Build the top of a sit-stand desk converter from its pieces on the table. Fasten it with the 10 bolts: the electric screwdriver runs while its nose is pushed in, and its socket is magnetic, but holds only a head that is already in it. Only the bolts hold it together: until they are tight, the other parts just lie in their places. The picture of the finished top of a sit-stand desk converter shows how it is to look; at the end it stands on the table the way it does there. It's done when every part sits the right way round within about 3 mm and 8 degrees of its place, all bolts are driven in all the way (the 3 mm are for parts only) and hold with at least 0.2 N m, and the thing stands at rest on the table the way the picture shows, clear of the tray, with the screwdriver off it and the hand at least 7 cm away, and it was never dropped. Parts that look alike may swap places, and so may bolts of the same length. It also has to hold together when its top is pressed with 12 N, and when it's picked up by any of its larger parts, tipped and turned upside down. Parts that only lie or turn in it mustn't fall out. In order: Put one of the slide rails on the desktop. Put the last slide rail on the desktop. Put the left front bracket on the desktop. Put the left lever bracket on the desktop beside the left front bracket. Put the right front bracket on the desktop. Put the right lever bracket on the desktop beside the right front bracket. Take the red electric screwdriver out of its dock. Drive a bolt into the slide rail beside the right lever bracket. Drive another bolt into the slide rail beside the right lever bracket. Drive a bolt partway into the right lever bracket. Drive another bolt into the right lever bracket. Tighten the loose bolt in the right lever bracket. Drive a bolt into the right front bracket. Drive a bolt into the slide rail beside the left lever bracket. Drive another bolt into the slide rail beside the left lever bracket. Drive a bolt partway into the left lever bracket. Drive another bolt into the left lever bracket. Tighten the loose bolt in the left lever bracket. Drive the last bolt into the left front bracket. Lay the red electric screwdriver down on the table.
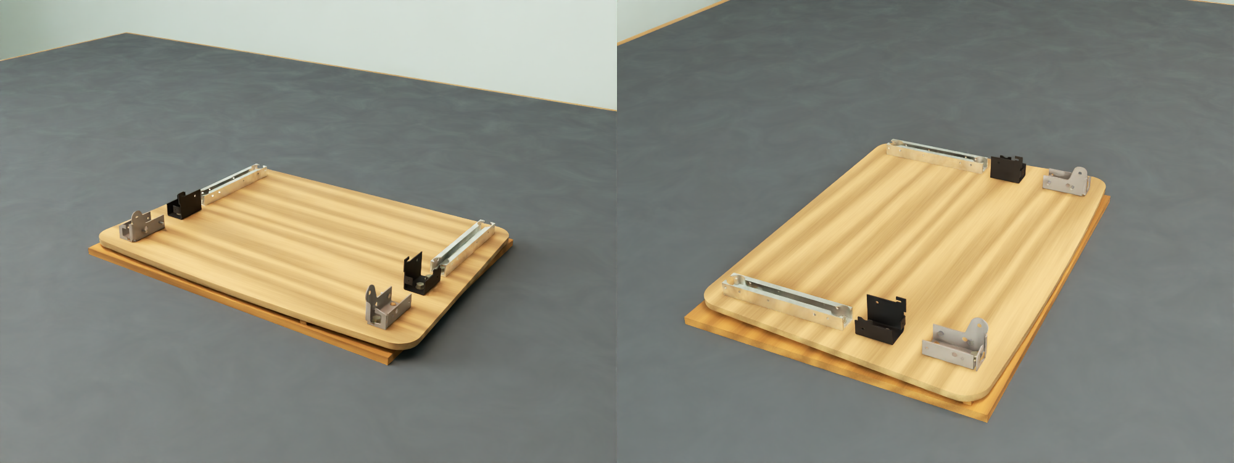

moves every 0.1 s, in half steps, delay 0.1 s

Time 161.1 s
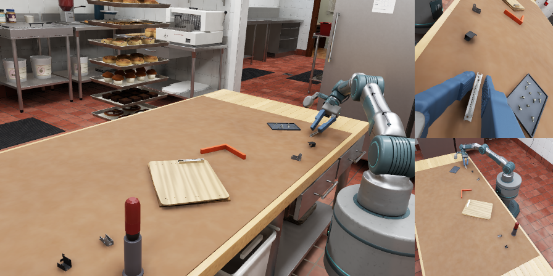C521 R634644675443568454427484566019e662577612

R500506496
R500506496
R499506497
R501506498
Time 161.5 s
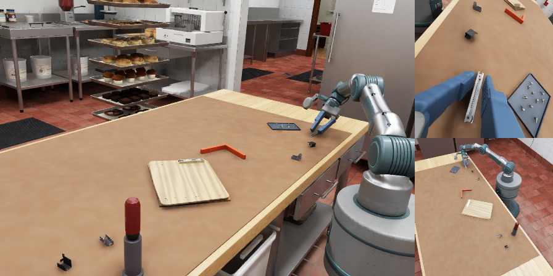C521 R634646674443568454427484566019e662577612

R500506500
R501506498
R499508497
R500508496
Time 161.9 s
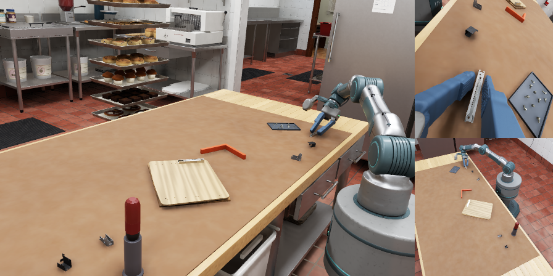C521 R634648675443568454427484566019e662579613

R500506496
R500496496
hold
hold
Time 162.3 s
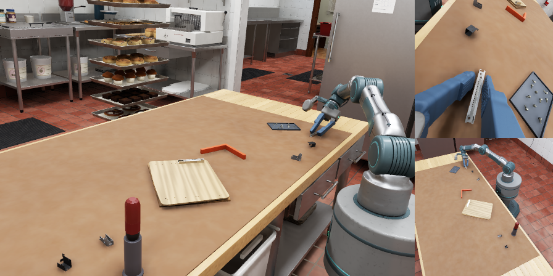C521 R634649675443568454427484566019e662579613

hold
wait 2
R501498498500500500489
hold
hold
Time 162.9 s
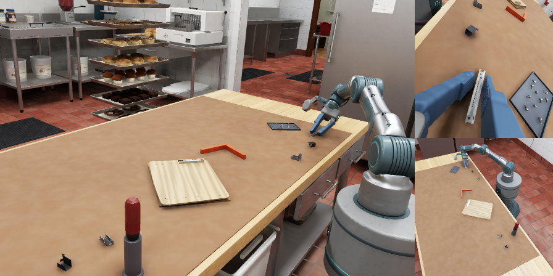C521 R634649675443568454427484566019e662579613

hold
hold
hold
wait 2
R500498496
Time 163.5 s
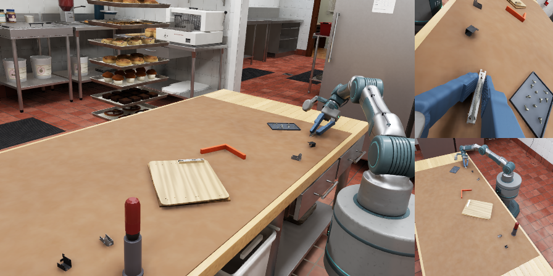C521 R634649675443568454427484566012e662579613

hold
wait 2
R500496496
R500492496
R500486496
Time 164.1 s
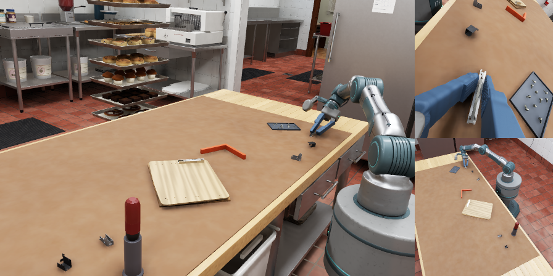C521 R634649675443568454427484566012e662579613

R500478496
R500470496
R501460498
R501458498
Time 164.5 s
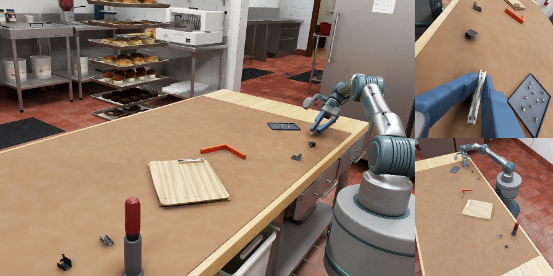C521 R634645674443568454427484566012e662577612

R500464496
R500474496
R500484496
hold
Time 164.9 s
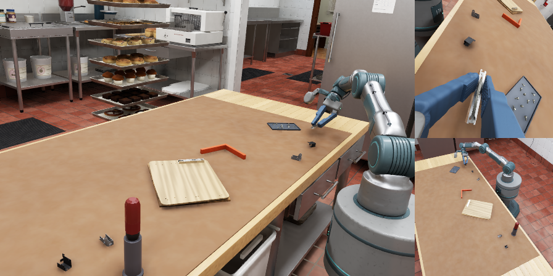C521 R634638674443568454427484566012e662574611

hold
hold
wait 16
R498490495
R494480490501496498500
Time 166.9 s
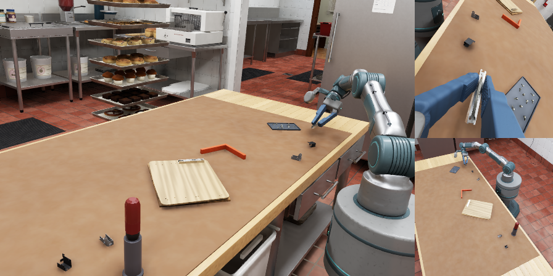C521 R634638674443568454427484566012e662573611

R481472469504484497500
R464474446505470498500
R449480423506458497500
R441488412505450496500
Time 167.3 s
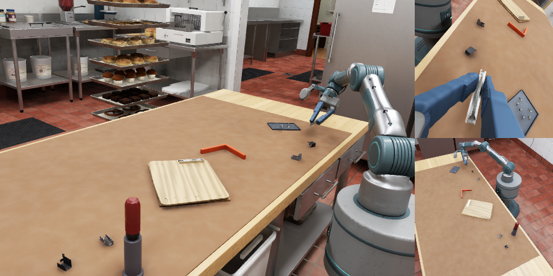C521 R629633667451570448418483554012e658566608

R441494408505446496500
R447498411505448498500
R448498412505448498500
R447500411504446497500
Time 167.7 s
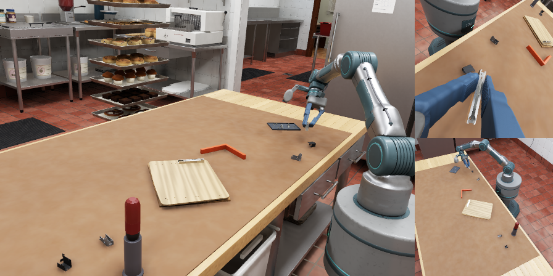C521 R617633648475573436403483519012e644553601

R443500409504444497500
R444500412503444499500
R445498414502442501500
R442496415500442500500
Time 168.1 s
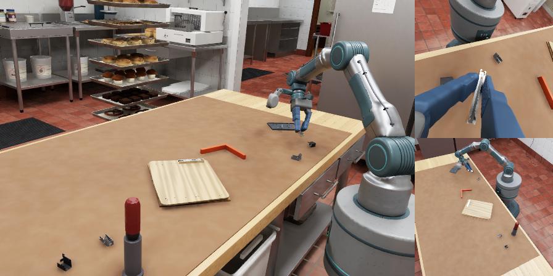C521 R605633630503575434404484478012e630544592

R440496414500442500500
R439498413498442499500
R439498411497442501500
R439498413496442500500
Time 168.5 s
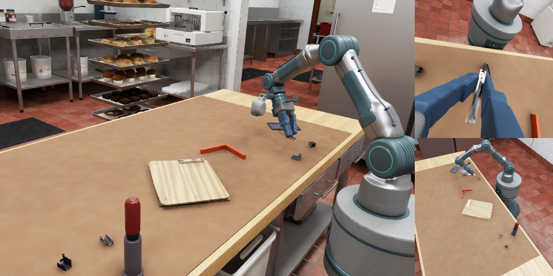C521 R592633612531574441423484439012e616538580

R440496414496442500500
R439496416494444499500
R444494420494446499500
R448494425495446497500
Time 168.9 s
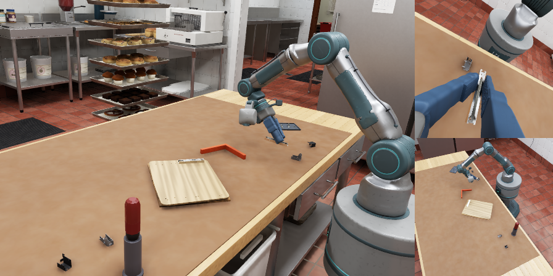C521 R579633594555572457455481412012e602535567

R448494425493446496500
R444494423491444495500
R441494421491442495500
R439496420491442495500
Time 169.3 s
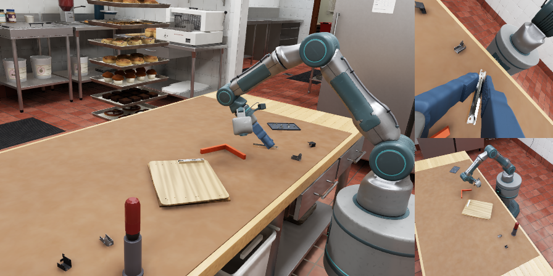C521 R566632579570568480494477403012e591535553

R448498432492452493500
R465498453494468494500
R481498476497484498500
hold
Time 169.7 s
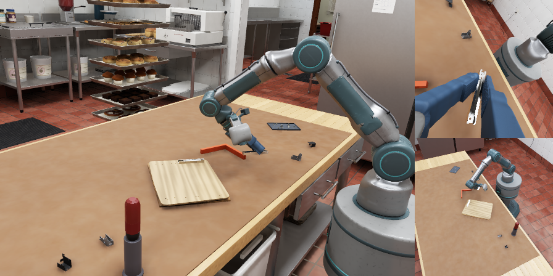C521 R556632566576565500523472407012e583537540

R503498499
hold
hold
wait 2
B500505500
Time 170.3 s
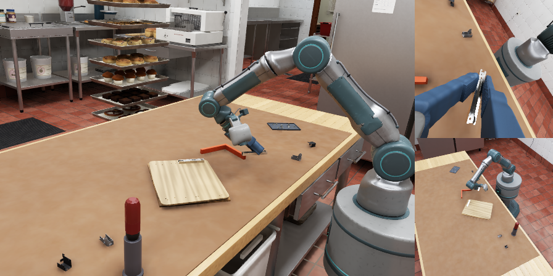C521 R556632566576565500524472407012e582538539

B500516500
R499498497500498500500 B500529500
B500540500
B500549500
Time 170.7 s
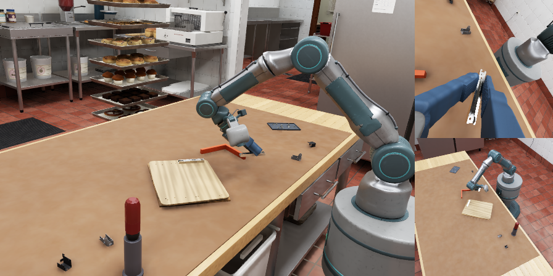C521 R552632561576565500524472407012e579538534

B500557500
B500563500
B500566500
R503498499 B500566500
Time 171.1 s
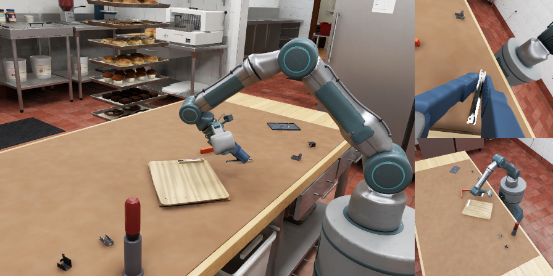C521 R538632542576565501525472407012e565538515

B500564500
B500560500
B500553500
B500544500
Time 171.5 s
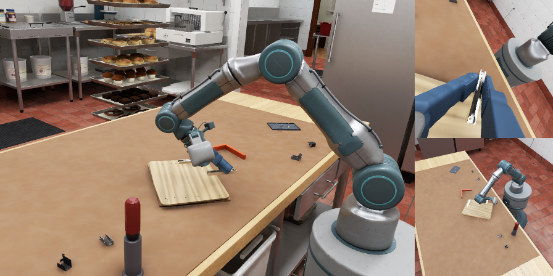C521 R523632520576565501525472407012e549538493

B500533500
B500521500
B500509500
hold
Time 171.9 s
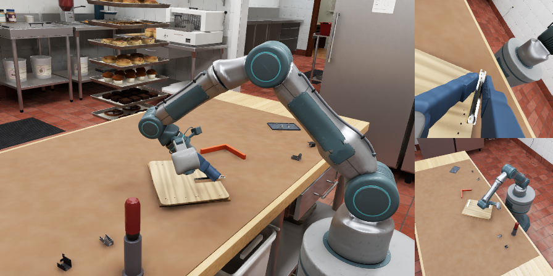C521 R514632508576565501525472407012e541537481

hold
hold
hold
hold
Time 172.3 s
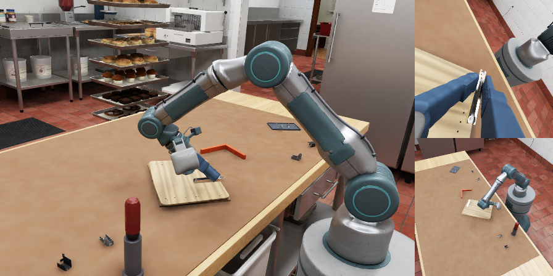C521 R514632508576565501525472407012e540537481

hold
hold
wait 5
R504504500
R509514500
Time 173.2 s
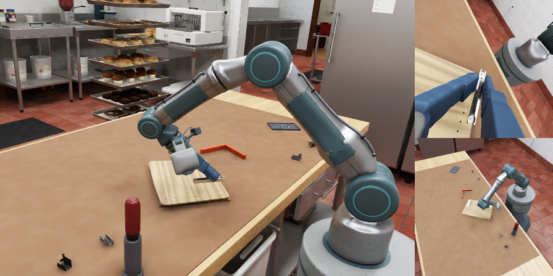C521 R514632508576565501525472407012e540538481

R511524501
R506532501
R504534500
R503528499
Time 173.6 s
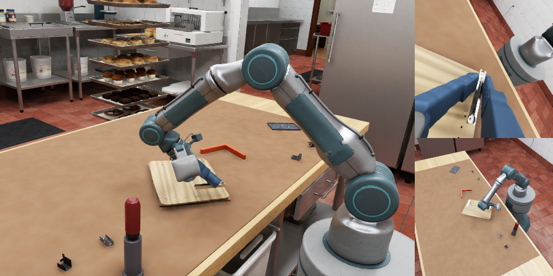C521 R515638508576565501525472407012e539539482

R503520499
R502512501
R502504501
hold
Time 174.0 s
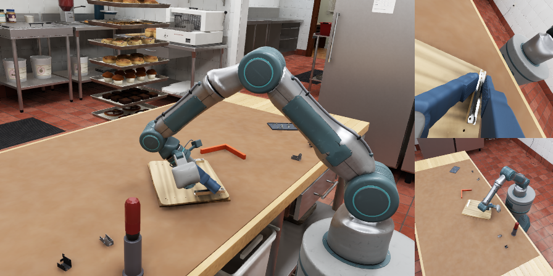C521 R515642508576565501525472407012e537541482

hold
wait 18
R503502499
R502506501500498500500
R502508501
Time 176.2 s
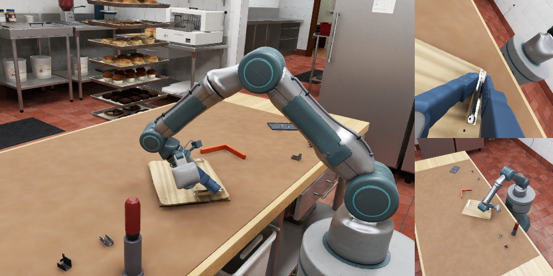C521 R515643508576565501525472407012e537542482

R502506501
R502504501
R503502499
R503502499
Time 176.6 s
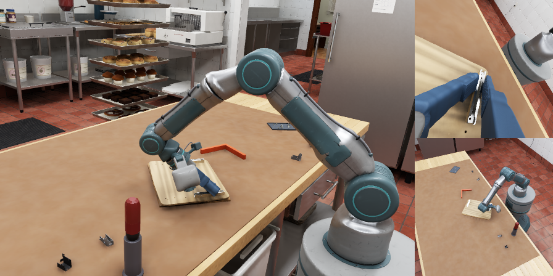C521 R515645508576565501526472408012e536542482

hold
R502500501
R501498503
hold
R502500501
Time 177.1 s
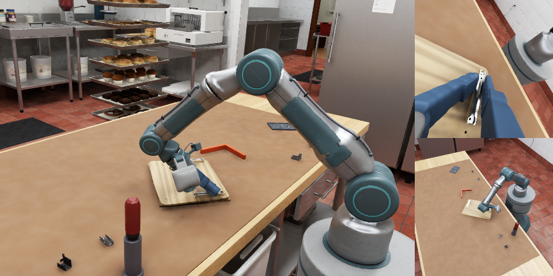C521 R515645508576565501526472408012e536543483

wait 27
R502498501501500503514
R502498501501500503507
R502498501500500500500
hold
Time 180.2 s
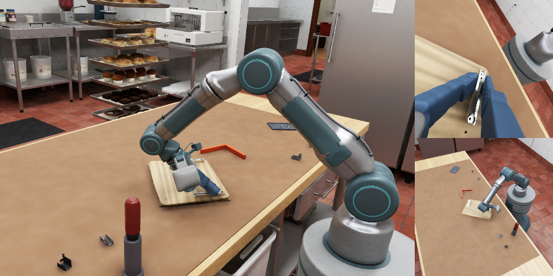C521 R515645508576565501526472407016e536542482

R502500501
hold
hold
hold
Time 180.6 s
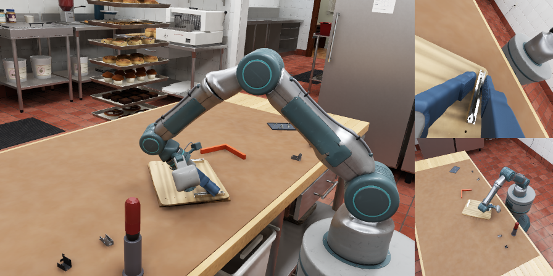C521 R515645508576565501526472407017e536543482

R503498499
R504488497
R504472497
R503462499
R502460501
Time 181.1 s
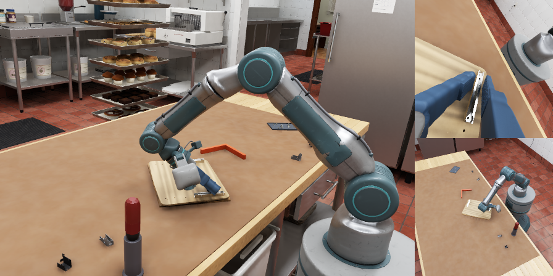C521 R515642507576565501526472408019e537541482

R502472501
R503486499
hold
hold
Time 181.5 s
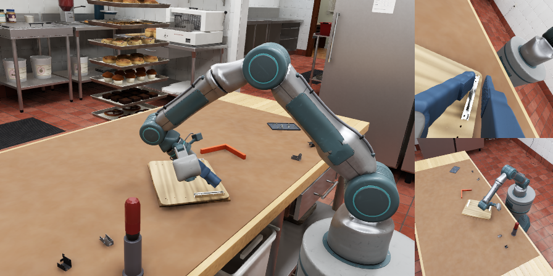C521 R515637508576565501526472408019e539539481

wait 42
R502498501500500500540
R501492498499498502540
R497482494496496503540
R486476483492490507540
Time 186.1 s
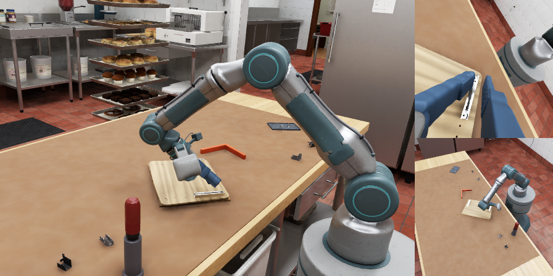C521 R515636507576565502527472408031e539538481

R471478470483480514500
R455482454476468519500
R440490444469458524500
R434496438468454525500
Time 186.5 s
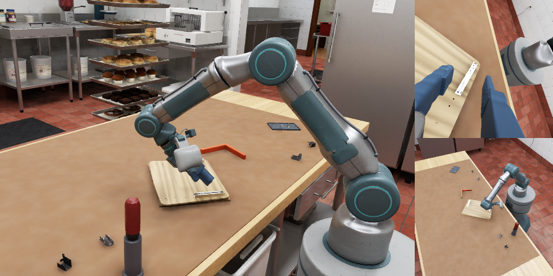C521 R507632500568573505546463419059e542535476

R437496440470454525500
R440498439472454526500
R438498438472452526500
R435494436472448526500
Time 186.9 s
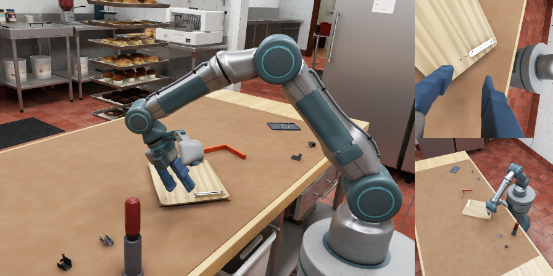C521 R493632487551586508576459450059e543532469

R430494436474446527500
R430494436476446526500
R436494439479448525500
R438494438481448526500
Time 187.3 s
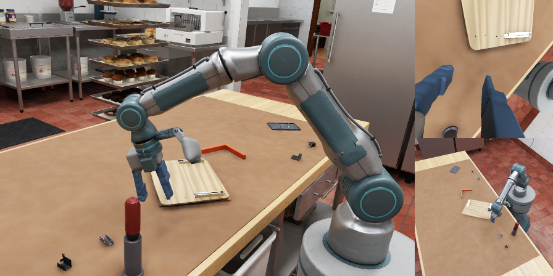C521 R478632473532595508595469492059e544531463

R436494434481446526500
R435494436484448525500
R438494443486450524500
R452494455490458522500
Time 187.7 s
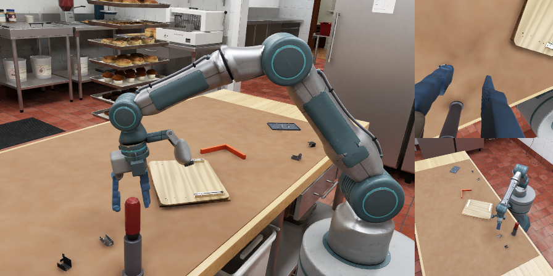C521 R464631460512599504594487532059e544530458

R465496464492468518500
R479498479496482511500
hold
R500496500499498502500
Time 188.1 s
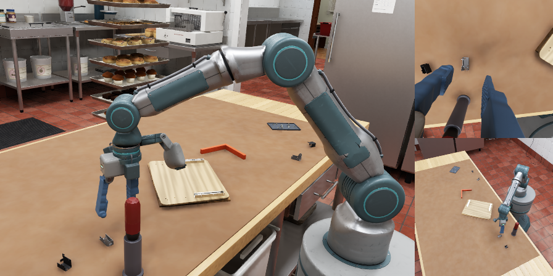C521 R457631453502600501586498551059e544530455

R503496502
hold
hold
hold
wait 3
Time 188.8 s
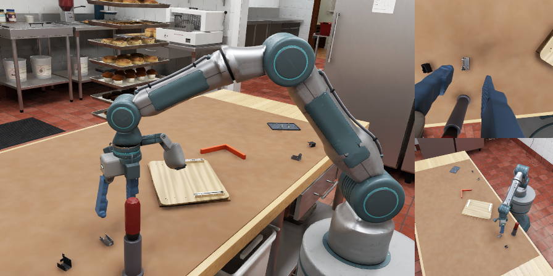C521 R457631453501600501586499551059e545530455

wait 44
R503496499500500500468
R501484498
R498466499
R494442494
R490426492500502500500
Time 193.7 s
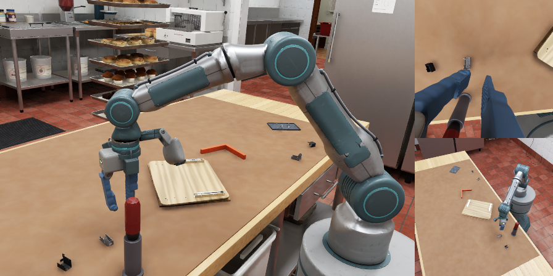C521 R456625453501600501586499551027e546529455

R490428492499510502500
R490440497499522502500
R492460498497540501500
R493482496496554503500
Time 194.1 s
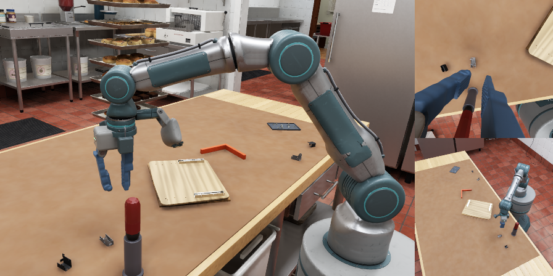C521 R454613452500600500591500541027e547528455

R496494495496562503500
R496496495496564503500
R496496495495566502500
R496496495493566501500
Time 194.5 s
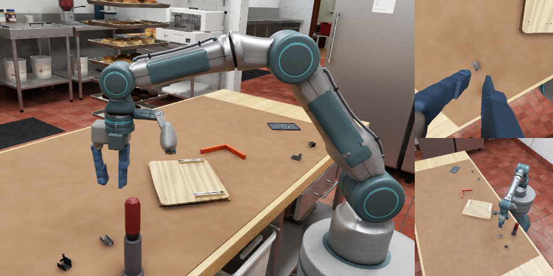C521 R452612451498600498600502496027e547528455

R495496497493564501500
R495496497495564502500
R496498495496564500500
R496496495494564499500
